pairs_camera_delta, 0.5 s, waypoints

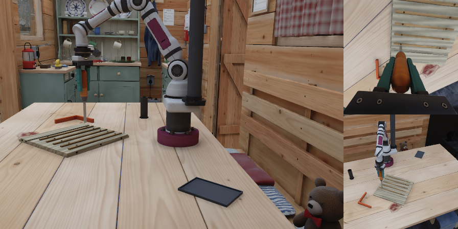R -379 -113 1354, -2 97 22, -57 17 -80, 30. Camera 1149, 2 -98 -22

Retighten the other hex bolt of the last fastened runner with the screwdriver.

position x=+7 y=+7 z=-3 grip=-29
